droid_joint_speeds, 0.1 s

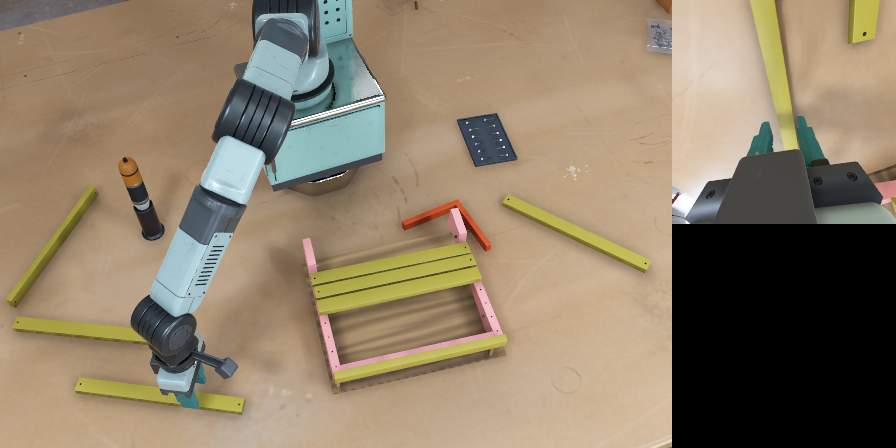R joints 20 69 -28 74 38 46 58, 472 -378 53, 0 0 -100, -88 47 0, 36. Camera 1105 -281 1219, -60 17 -78, 33 94 -5

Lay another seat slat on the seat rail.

[0.05, 0.15, 0.05, -0.07, 0.03, -0.09, -0.02, 0.62]
